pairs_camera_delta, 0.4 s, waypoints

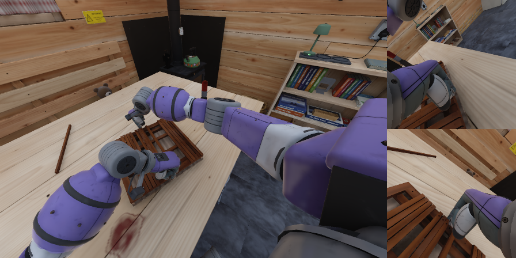R -269 -11 654, 0 70 71, -77 -45 45, 0, tips 21 44 80, 17 48 125, 6 44 75, -10 40 66. L -79 171 472, -1 71 71, -81 41 -42, 0, tips 21 -44 80, 17 -47 124, 6 -44 74, -10 -40 66. Base. Head -37 45. Camera 500, 0 -70 -71

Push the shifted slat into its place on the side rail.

R: position x=+2 y=+2 z=-2 rotation rx=+0.0 ry=+0.1 rz=+0.0 thumb thumb_x=+0 thumb_y=+0 thumb_z=+0 index index_x=+0 index_y=-1 index_z=+0 | L: position x=-2 y=-1 z=+2 rotation rx=+0.1 ry=+0.0 rz=-0.1 thumb thumb_x=+0 thumb_y=+0 thumb_z=+0 index index_x=+0 index_y=+0 index_z=+0 middle middle_x=+0 middle_y=+0 middle_z=+0 ring ring_x=+0 ring_y=+0 ring_z=+0 | base forward=+0 left=+0 turn_left=+0.0
